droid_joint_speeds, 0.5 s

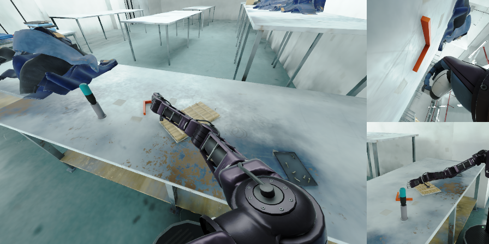R joints 54 26 -42 61 -6 -50 -17, 724 -305 68, 41 -80 -43, 88 48 -5, 0, tips 15 33 90, 16 44 92, 5 36 61, -9 34 54, -18 33 48. Torso joints 551. Base. Head -34 44. Camera 119 -48 515, 59 -40 -70, -56 -83 0

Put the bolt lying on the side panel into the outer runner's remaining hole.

[-0.09, 0.19, 0.11, 0.21, 0.23, -0.09, -0.03, 0.94, 0.000, -0.013, 0.000, -0.002, 0.020, 0.000, 0.000, 0.000, 0.004, 0.000, 0.000, 0.000, 0.000, 0.000, 0.003, 0.000, 0.000, 0.000, 0.000, 0.00, 0.00]
